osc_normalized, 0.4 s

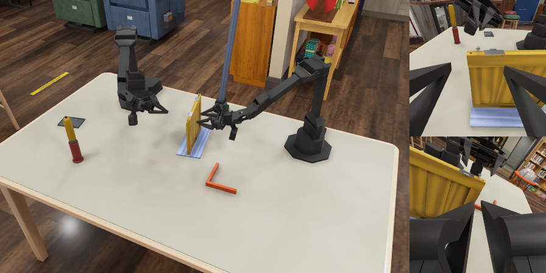R 356 -112 972, -12 96 -27, 85 24 47, 8. L 324 45 966, 21 -94 -28, -98 -19 -7, 64. Camera 1441 582 1843, -71 -33 -62, -43 90 0

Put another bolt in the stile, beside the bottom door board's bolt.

[0.046, -0.415, -0.192, -0.204, -0.752, 0.159, 0.76, 0.000, 0.000, 0.000, 0.000, 0.000, 0.000, -0.94]
